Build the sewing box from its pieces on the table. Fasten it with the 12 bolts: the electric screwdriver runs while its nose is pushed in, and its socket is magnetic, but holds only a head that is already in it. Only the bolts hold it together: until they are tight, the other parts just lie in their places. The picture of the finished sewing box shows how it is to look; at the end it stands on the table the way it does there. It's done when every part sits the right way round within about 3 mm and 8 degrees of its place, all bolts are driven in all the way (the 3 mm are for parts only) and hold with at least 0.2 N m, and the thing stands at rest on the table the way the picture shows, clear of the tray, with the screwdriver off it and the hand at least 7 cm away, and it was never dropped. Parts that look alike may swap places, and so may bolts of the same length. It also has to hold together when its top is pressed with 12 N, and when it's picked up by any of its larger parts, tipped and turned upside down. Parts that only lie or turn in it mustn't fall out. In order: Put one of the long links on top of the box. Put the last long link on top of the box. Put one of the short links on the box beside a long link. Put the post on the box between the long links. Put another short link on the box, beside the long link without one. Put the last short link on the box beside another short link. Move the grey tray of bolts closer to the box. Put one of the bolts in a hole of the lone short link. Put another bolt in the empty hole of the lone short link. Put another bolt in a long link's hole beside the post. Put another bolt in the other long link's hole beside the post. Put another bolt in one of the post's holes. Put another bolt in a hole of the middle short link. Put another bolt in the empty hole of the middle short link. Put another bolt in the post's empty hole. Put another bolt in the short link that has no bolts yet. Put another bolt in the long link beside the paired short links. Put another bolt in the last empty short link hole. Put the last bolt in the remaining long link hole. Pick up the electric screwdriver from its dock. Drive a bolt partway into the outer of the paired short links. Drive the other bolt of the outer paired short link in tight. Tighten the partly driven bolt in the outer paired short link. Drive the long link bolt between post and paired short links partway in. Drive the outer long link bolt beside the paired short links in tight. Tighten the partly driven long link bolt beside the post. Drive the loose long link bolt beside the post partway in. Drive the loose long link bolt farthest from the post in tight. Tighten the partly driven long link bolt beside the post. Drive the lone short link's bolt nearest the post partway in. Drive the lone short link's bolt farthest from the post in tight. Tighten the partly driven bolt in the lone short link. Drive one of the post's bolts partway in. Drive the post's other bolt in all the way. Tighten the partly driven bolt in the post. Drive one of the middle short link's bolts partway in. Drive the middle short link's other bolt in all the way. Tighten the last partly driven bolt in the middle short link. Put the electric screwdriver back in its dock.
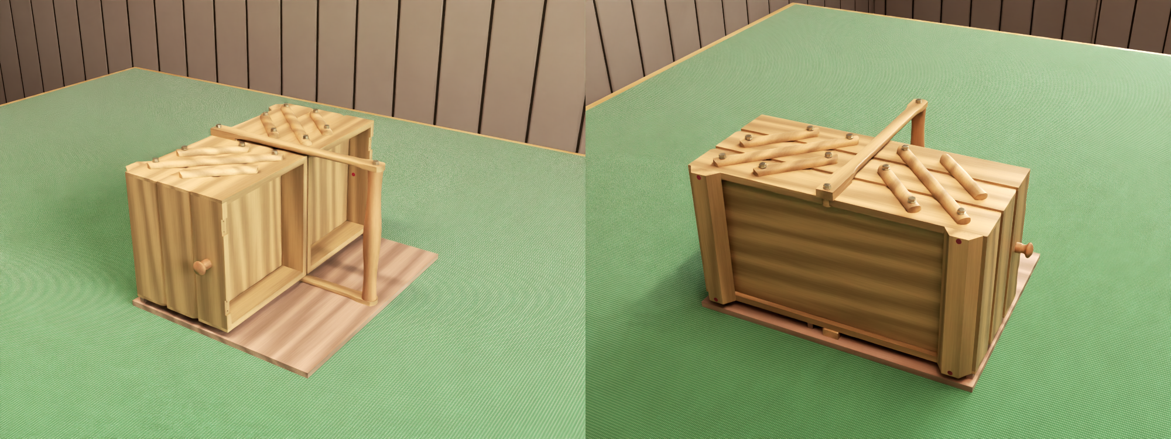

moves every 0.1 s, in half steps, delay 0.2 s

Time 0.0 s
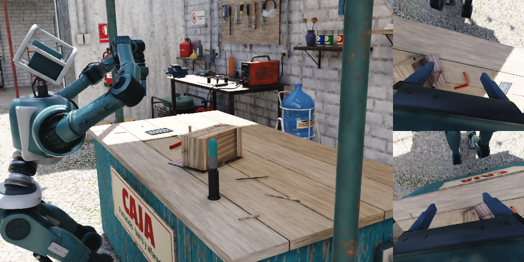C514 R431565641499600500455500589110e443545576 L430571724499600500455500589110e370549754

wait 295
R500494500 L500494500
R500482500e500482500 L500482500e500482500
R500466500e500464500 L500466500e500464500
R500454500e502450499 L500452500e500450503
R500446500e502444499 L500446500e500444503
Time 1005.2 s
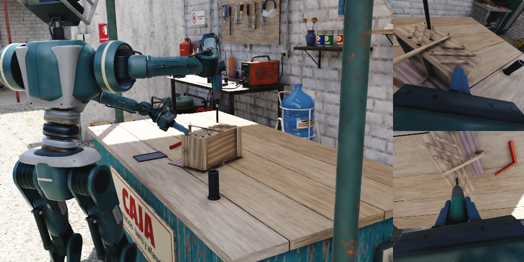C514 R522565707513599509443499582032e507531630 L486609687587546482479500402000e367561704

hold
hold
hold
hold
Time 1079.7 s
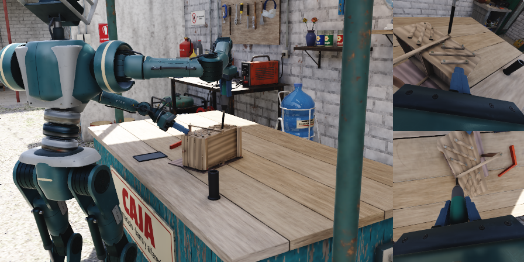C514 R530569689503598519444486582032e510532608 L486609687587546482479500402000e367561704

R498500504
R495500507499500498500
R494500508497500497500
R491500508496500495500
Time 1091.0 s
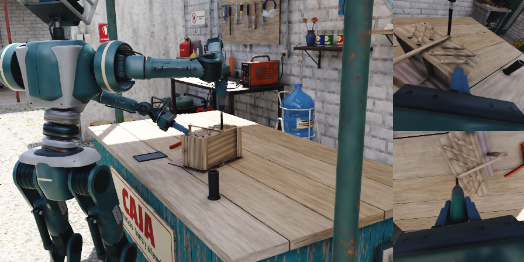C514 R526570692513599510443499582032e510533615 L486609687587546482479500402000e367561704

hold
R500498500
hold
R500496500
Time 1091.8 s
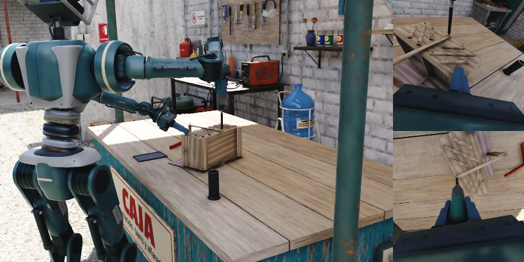C514 R526567692513599510443499582032e510532615 L486609687587546482479500402000e367561704

R474486525
R456494544
R439498558
R433500563
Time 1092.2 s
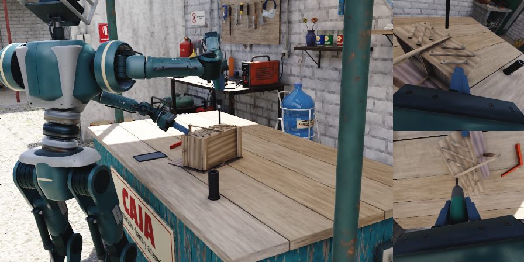C514 R521563697513599510443499582032e509532621 L486609687587546482479500402000e367561704

R432500565
R433500563
R433502563
R436504564
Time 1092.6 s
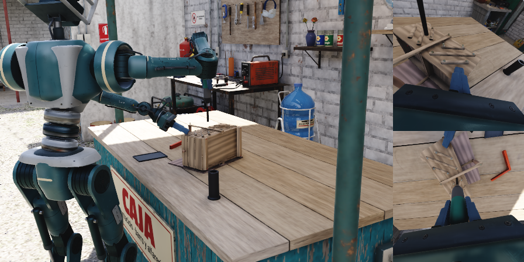C514 R507564711513599509443500582032e505533635 L486609687587546482479500402000e367561704

R439504561
R442502556
R458500540
R474500525
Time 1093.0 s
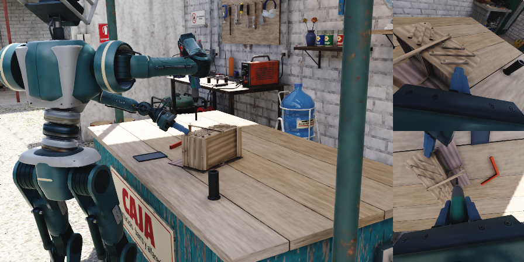C514 R495565724513599509443500582032e499533648 L486609687587546482479500402000e367561704

R488498511
R495498504
hold
hold
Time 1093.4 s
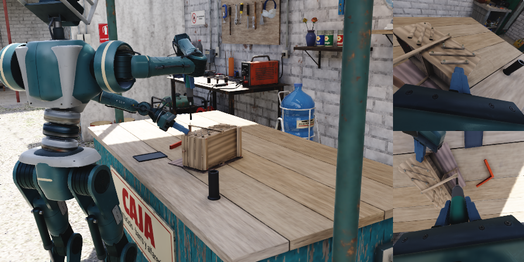C514 R491565727513599510443500582032e496532652 L486609687587546482479500402000e367561704

hold
hold
hold
hold
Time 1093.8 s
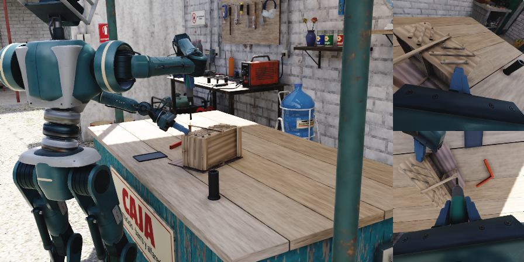C514 R491565727513599510443499582032e496532652 L486609687587546482479500402000e367561704

hold
hold
hold
hold
hold
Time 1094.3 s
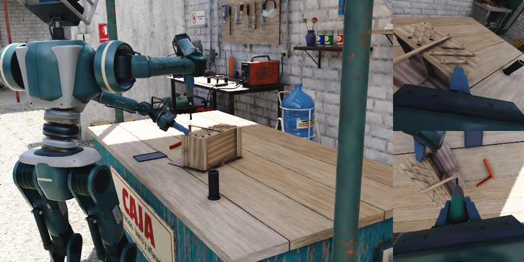C514 R491565727513599510443499582032e496532652 L486609687587546482479500402000e367561704

hold
hold
hold
hold
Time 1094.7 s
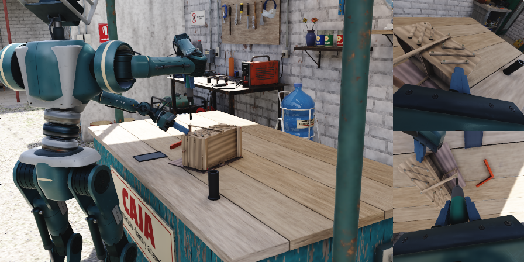C514 R491565727513599510443499582032e496532652 L486609687587546482479500402000e367561704

hold
hold
hold
hold
hold
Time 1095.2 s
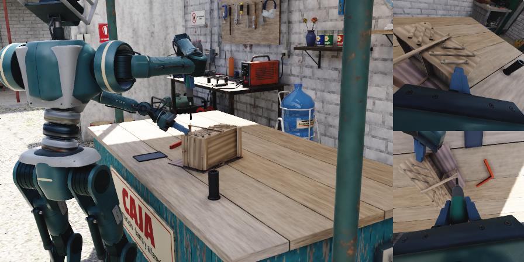C514 R491565727513599510443499582032e496532652 L486609687587546482479500402000e367561704

hold
hold
hold
hold
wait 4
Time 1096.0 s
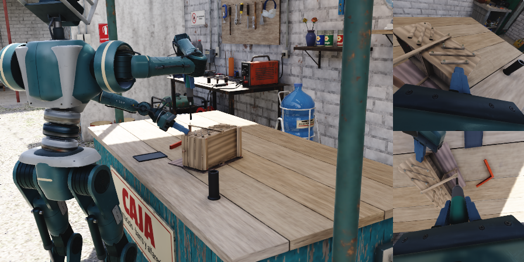C514 R491565727513599510443499582032e496532652 L486609687587546482479500402000e367561704

hold
hold
hold
hold
hold
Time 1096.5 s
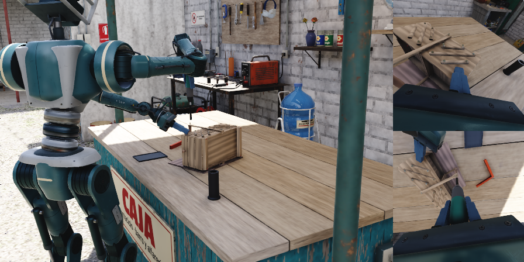C514 R491565727513599510443499582032e496532652 L486609687587546482479500402000e367561704

hold
hold
hold
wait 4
R490504506495500494500
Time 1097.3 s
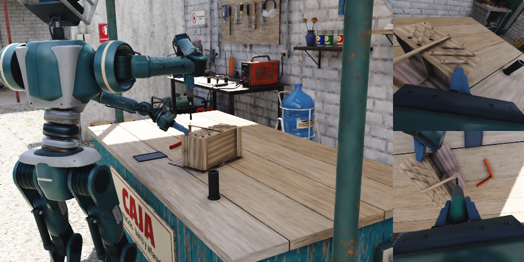C514 R491565727513599510443499582032e496532652 L486609687587546482479500402000e367561704

R476512513488500486500
R469514516487500485500e470488539
R475512514489500488500
R488508508493500492500e486486517
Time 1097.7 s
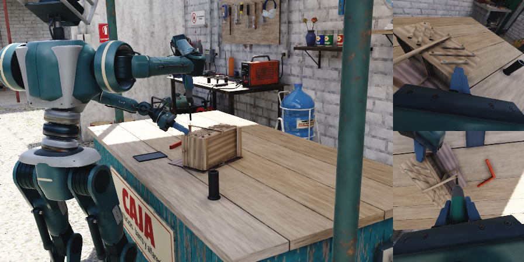C514 R488567729519598504443507582032e492531657 L486609687587546482479500402000e367561704

R497506500
R500502500
R499502498
R500502500
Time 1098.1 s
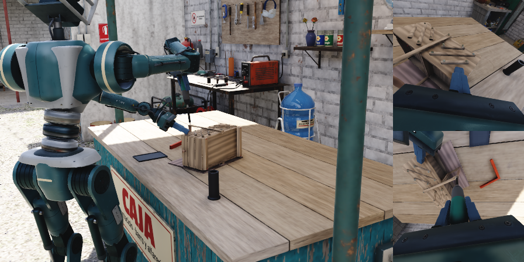C514 R486568730523597500444513582032e491530659 L486609687587546482479500402000e367561704

R503500497
hold
R502498496
R502498496
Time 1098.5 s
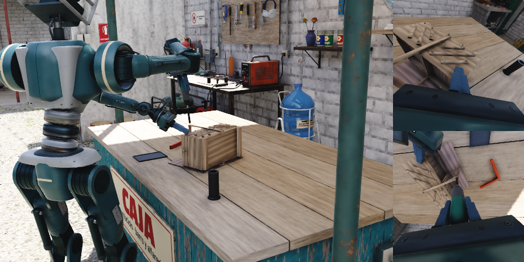C514 R486569730523597501444513582032e491530659 L486609687587546482479500402000e367561704

R505498496
R506498495500500500500
R508498493501500502500
R509498492503500503500
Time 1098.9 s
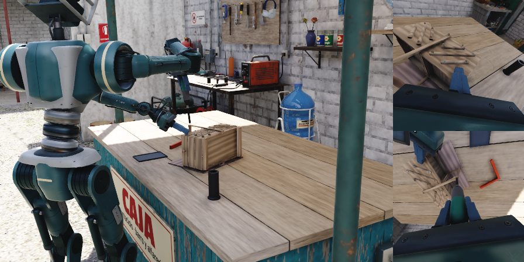C514 R486569729523597501443512582032e492530658 L486609687587546482479500402000e367561704

R511498491504500505500
R511498491504500505500
R509498492504500505500
R509498492504500505500
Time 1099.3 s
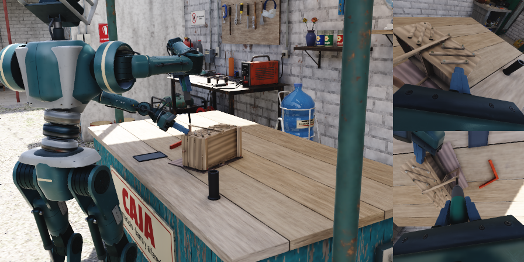C514 R488569728518598505443507582032e495531654 L486609687587546482479500402000e367561704

R506500492504500505500
R505500493504500505500
hold
R502500499
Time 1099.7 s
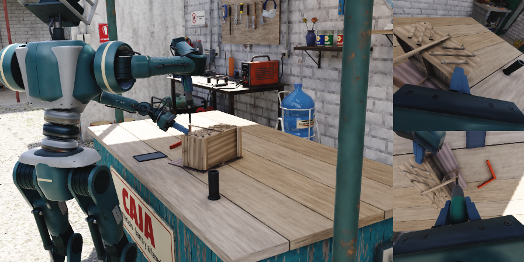C514 R489569726514599509443501582032e497532651 L486609687587546482479500402000e367561704

R502500499500500500500
hold
hold
hold
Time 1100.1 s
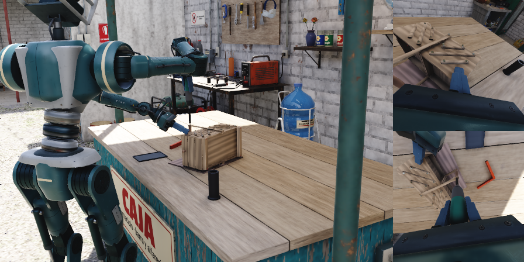C514 R490569726514599510443500582032e498532650 L486609687587546482479500402000e367561704

hold
hold
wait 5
R498502501
hold
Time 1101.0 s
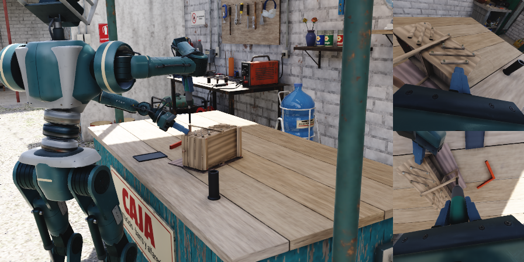C514 R490569726513599510443500582032e498532650 L486609687587546482479500402000e367561704

R497504503
hold
R500502500
R503500497
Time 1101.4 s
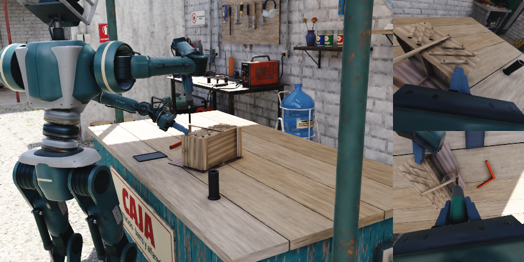C514 R489569726514599509443500582032e497532651 L486609687587546482479500402000e367561704

hold
R504502499
R504502502
R505500503
